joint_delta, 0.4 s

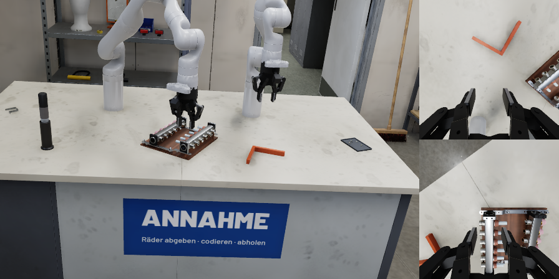R joints 42 45 15 69 -12 67 -57, 540 7 907, 0 0 -100, -51 -86 0, 44. L joints 17 10 19 116 -4 55 -6, 390 327 973, 0 0 -100, 18 -98 0, 49. Camera 2093 -18 1566, -90 7 -42, 4 100 7

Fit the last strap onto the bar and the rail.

R500498500495501509499500
